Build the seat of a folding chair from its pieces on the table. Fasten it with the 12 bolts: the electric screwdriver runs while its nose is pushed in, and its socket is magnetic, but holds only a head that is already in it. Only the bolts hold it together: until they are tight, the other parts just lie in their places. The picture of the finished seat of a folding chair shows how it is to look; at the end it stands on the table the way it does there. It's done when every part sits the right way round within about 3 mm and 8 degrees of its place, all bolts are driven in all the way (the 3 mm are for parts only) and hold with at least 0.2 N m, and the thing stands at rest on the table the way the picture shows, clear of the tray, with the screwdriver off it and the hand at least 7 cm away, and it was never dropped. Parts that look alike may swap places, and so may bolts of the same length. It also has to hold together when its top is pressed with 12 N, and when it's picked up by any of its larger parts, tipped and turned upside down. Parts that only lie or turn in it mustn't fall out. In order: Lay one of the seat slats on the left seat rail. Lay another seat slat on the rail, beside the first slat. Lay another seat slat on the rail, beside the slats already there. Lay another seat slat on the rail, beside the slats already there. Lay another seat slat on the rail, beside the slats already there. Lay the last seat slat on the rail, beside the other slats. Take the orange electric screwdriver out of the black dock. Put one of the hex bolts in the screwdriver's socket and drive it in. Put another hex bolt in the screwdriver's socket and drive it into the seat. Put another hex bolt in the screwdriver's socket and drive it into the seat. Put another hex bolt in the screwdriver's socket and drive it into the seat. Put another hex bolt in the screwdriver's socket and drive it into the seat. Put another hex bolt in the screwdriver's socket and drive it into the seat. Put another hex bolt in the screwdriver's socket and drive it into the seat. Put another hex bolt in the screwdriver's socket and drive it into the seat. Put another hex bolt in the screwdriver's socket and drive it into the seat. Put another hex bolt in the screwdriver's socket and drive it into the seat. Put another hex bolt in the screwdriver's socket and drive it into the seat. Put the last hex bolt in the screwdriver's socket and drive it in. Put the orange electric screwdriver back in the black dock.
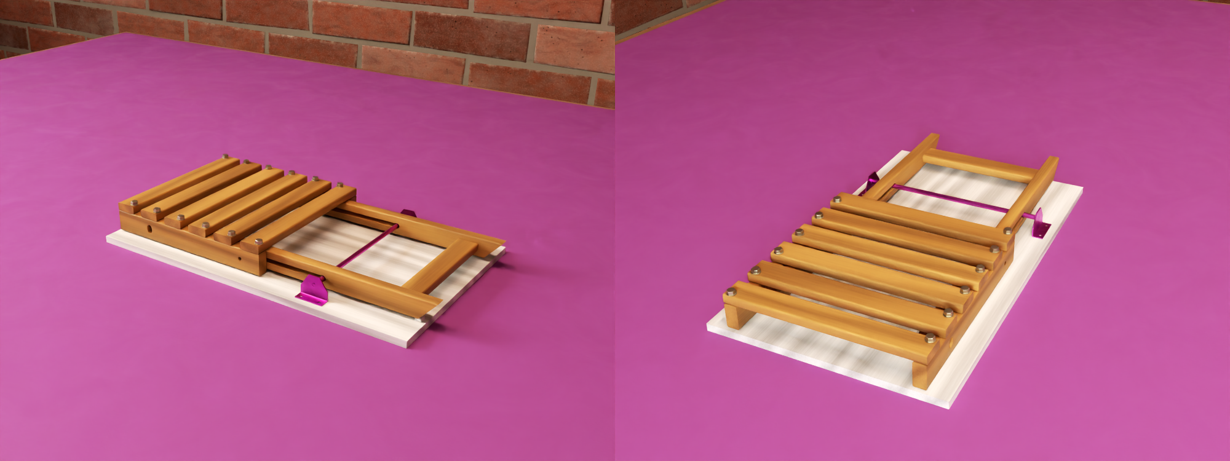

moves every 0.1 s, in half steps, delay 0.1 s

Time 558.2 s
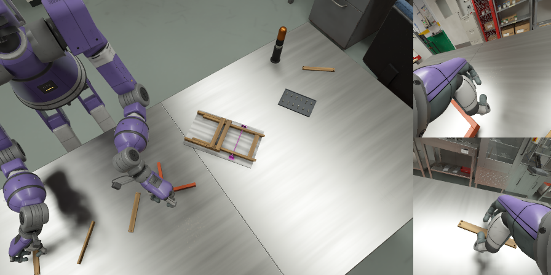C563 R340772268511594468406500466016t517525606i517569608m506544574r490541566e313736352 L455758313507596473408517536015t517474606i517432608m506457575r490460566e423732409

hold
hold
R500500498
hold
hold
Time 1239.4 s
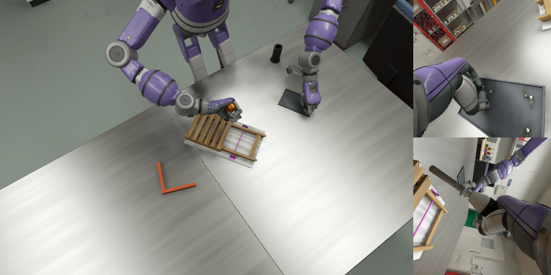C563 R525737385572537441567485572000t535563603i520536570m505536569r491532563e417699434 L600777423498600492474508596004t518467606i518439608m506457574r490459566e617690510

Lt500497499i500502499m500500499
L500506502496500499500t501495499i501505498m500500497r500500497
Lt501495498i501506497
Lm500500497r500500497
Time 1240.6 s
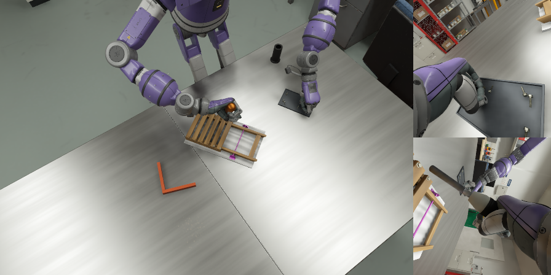C563 R525737385572537441567485572000t536563603i520536570m506535569r491532563e417699434 L600777423499599487474512596000t518459604i519446606m506457565r490458557e617692512

Lt500499501i500501500
Lt500498500i500503499m500499500
Rm500509487 Lt501497499i501504498m500499500
hold
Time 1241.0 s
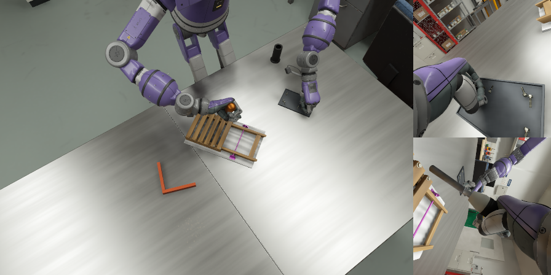C563 R525737385572537441567485572000t536563603i520536570m506535569r491532563e417699434 L600777423499599487474512596000t518459604i519446606m506456564r490458556e617692512

L502504502t501497500m500499499
hold
Lr500499500
Rm499510487 L500506500
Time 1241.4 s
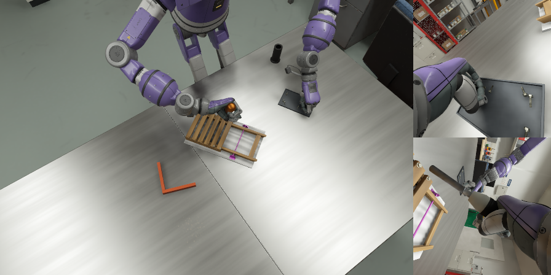C563 R525737385572537441567485572000t536563603i520536570m506535569r491532563e417699434 L600777423499599487474512596000t518459604i519446606m506455563r490457556e617692512

Lt500499501i500502499m500501501r500500501
Rr498512490 Lm500501502r500501502
Lm500501503
Ri501509487 Lr500501502
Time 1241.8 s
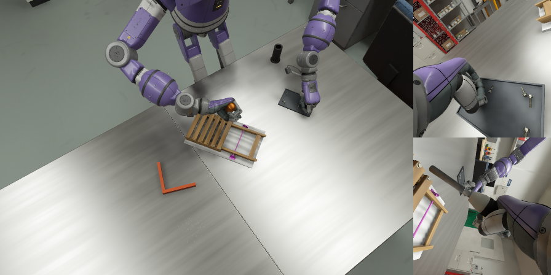C563 R525737385572537441567485572000t535563603i520536570m505535569r491532563e417699434 L600777423500599487474512596000t518459604i519446607m506456564r490458558e617692512

Lm500500502e449616574
Rt499503498 L502504502
L510500510
Rt498504498 L516490511i500503499
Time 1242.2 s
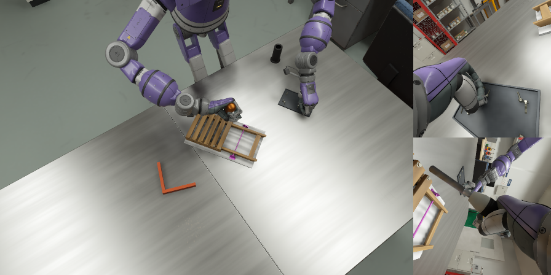C563 R525738385572537441567485572000t535563603i520537570m505535569r490532563e417699434 L599777422499599487474512596000t518459605i519446607m506456566r490458559e611706521

Rt498504498 L504478501
Rt498504497m500510487r499512491 L500474498t500498499
Rt499503498 L498480498t500497499i501504498
Rt500502499 Lt500496498i501505497m500500499r500500499
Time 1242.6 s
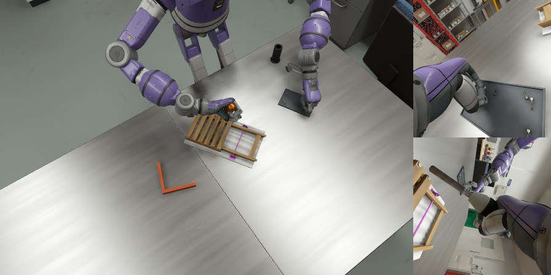C563 R525737385572537441567485572000t535564602i520537570m505536569r490532563e417699434 L600773423500599487474512596000t518459605i519446607m506456566r490458559e612705522

Lm500500498
Ri501509486 Lt501495498i501506497r500499498
Rm501509487 Lm500499498
Rt499503498 Lr500499498
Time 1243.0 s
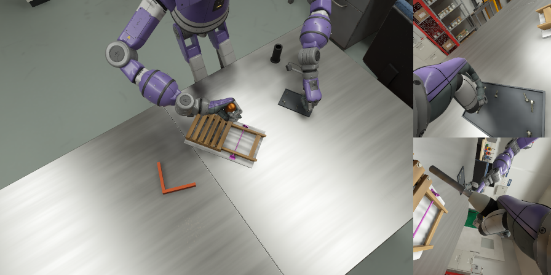C563 R525737385572537441567485572000t535563603i520537570m506535569r491532563e417699434 L600773423500599487474512596000t518459606i519447608m506455564r490457557e612705522

hold
Rt498504498r499512490 Lt500495497m500500499
Rt498504498
hold
Rt499503498
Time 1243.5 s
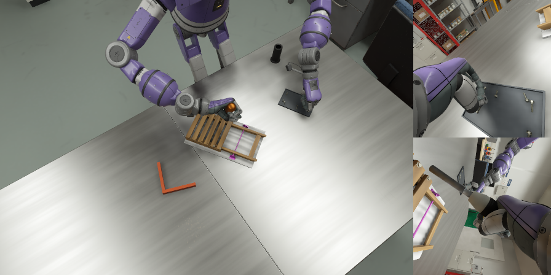C563 R525737385572537441567485572000t535563603i520537570m506536569r491532563e417699434 L600773423500599487474512596000t518459606i519447608m506455563r490457556e612705522

Rt500502499m500510488
hold
hold
hold
Rt499503498i502509486
hold
hold
Rt499502499m499509487r499512490
hold
hold
hold
Ri501509486
hold
hold
hold
hold
Rm500509487
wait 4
R500496500 L500498500
R500490500 L500488502
R498482502 L500476502
R498478502 L495460503502502502500
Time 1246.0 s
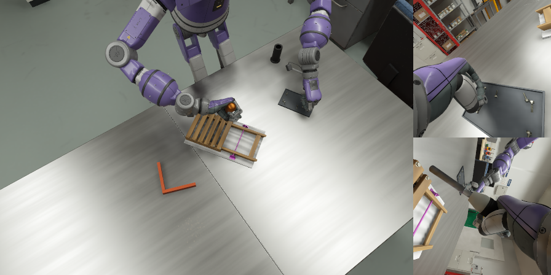C563 R525736385572537441567485572000t535563603i520537570m505535569r491532563e416698433 L600770423500599487474513596000t518459606i519447608m506455563r490457556e613704522

R498478500 L490448500501504506500
R500482500m501510487 L480438498499510514500
R500488500 L468442498498516522500
L452448497496522532500
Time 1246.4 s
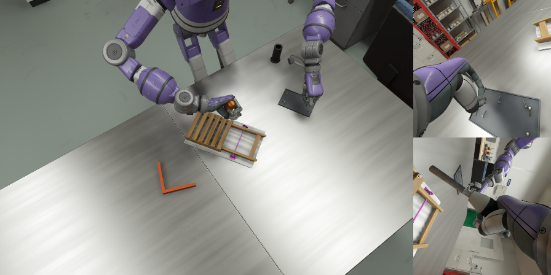C563 R525733385572537441567485572000t535563603i520537570m506536569r491532563e416695433 L597760423493599487478511597000t518459606i519447608m506455563r490457556e617698523

R500496500 L437458498496526540500
R500496500500500500500 L431466499493526546500i501505497e514470492
R502492500500502498500 L429472497491522547500
R506486501501502492500m500509487 L432476493487518548500
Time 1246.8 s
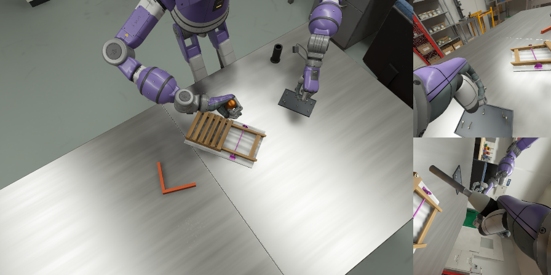C563 R525732385572536441568485572000t535563603i520537570m506536569r491532563e415696433 L583752423463592487492510599000t518459606i519447608m506455563r490457556e619692522

R512480502501504486500 L431480489484512550500
R516474501500508480500 L434484485484500550500
R520468502501510476500 L434490481485490548500
R520464500499510471500m499510488 L441496479484480544500
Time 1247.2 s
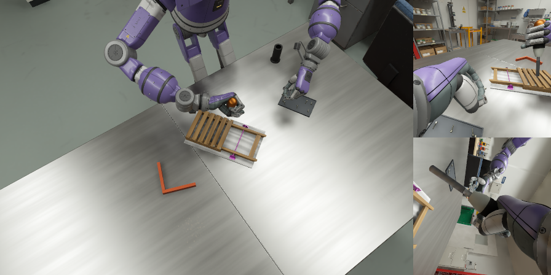C563 R528727385573528438568477569000t535563603i520537570m506535569r491532563e417702437 L568747420434573481492518598000t518459606i519447608m506455563r490457556e615700522

R520462500500510469500 L450502476487470538500
R519464497500510469500 L454506475492466533500
R519466497501510472500 L460508476494466529500
R519468497501510474500 L467510480497466526500
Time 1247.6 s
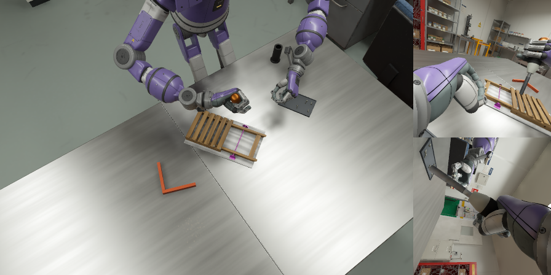C563 R533718384572510432566461564000t535563603i520537570m505536569r491532563e423714444 L556747413424550459464520591000t518459606i519447608m506455563r490457556e613703518

R520466500499510471500 L465518479504462523500
R520472502499510473500 L466518483508466520500
R520486502500510480500 L472514489509476516500
R522500504501506486500m500509487 L481508494506486511500
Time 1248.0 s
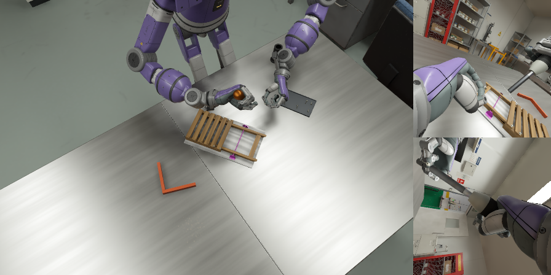C563 R537712384568497427562450560000t535563603i520537570m505536569r491532563e432724451 L550750409428541444442509581000t518459606i519447608m506455563r490457556e610703510

R523512508500502490500 L490504498503492505500
R520516510 L496502499
R517518509
R509512506
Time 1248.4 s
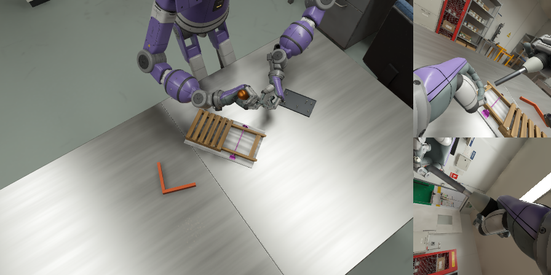C563 R541715386567493426560448560000t535563603i520537570m505535569r491532563e438729454 L548751409429540442439507579000t518459606i519447608m506455563r490457556e609704509

R506508503
hold
L500498500
R500500502
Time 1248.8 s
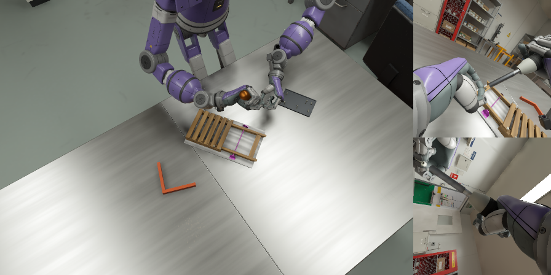C563 R542716386567493426560448560000t535563603i520537570m505535569r491532563e438729454 L548751409429540442439507579000t518459606i519447608m506455563r490457556e609704509

Lt501494497
Rm501510487
hold
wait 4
R500500500502502500500m500510488
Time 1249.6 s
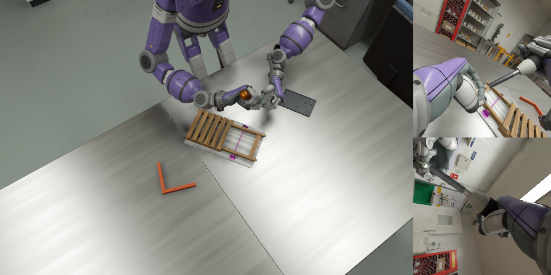C563 R542716386567493426560448560000t535563603i520537570m506536569r491532563e438729454 L548751409429540442439507579000t518459606i519447608m506455563r490457556e609704509

hold
hold
R500498500
Rm499509487
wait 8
R498504498503498496500m500510488
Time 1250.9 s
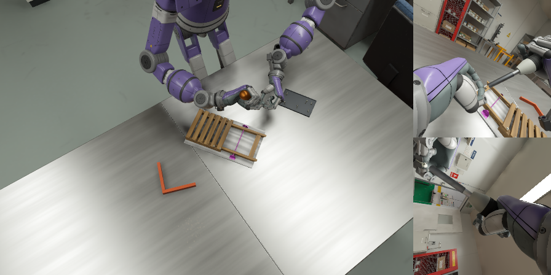C563 R542716386567493426561447559000t535563603i520537570m505535569r491532563e439729455 L548751409429540442439507579000t518459606i519447608m506455563r490457556e609704509

R495510495503496493500
R497512495503496493500
R500508498 Lt501494496
R500506500506508503500
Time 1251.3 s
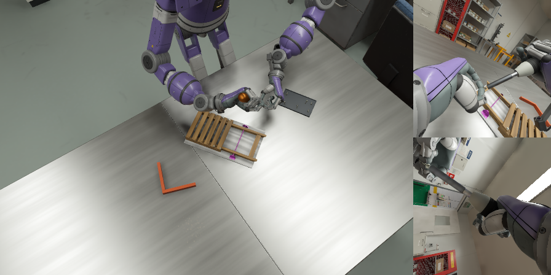C563 R541718386568491427557444560000t535563603i520537570m505536569r491532563e441731456 L548751409429540442439507579000t518459606i519447608m506455563r490457556e609704509

R496506497513518509500
R496506497511516508500
R500504500504504503500
R503500505495490495500
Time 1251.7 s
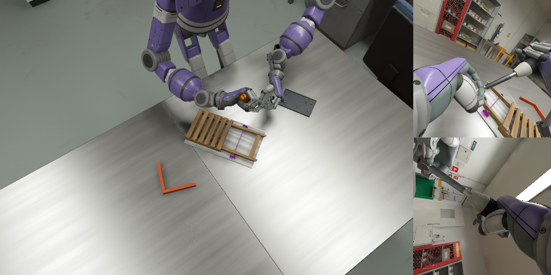C563 R541720385562497422563443552000t535563603i520537570m505536569r491532563e440731458 L548751409429540442439507579000t517459606i519447608m506455563r490457556e609704509

R507496507487478491500
R508492510484474489500m501509487 L500498500
R509492508487478491500i502509485
R506496503496492497500
